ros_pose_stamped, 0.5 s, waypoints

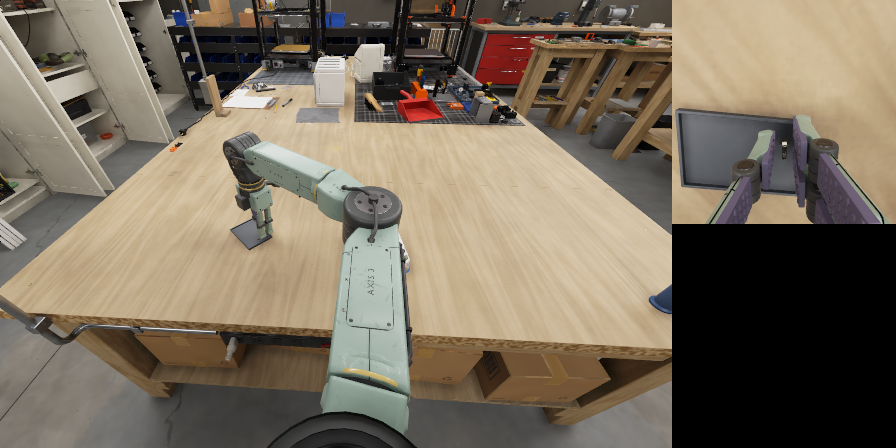R 812 243 32, 0 0 -100, -63 -78 0, 14. Base. Camera 240 4 564, 75 3 -66, 5 -100 0
pose: {position: {x: 0.8123, y: 0.2433, z: 0.0323}, orientation: {x: -0.943, y: 0.334, z: 0.000, w: 0.001}}
gripper: {position: 0.0143}
base: {forward: 0.0000, left: 0.0000, turn_left: 0.000}

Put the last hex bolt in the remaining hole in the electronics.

pose: {position: {x: 0.8124, y: 0.2419, z: 0.0270}, orientation: {x: -0.939, y: 0.344, z: -0.001, w: 0.001}}
base: {forward: -0.0001, left: 0.0000, turn_left: 0.000}
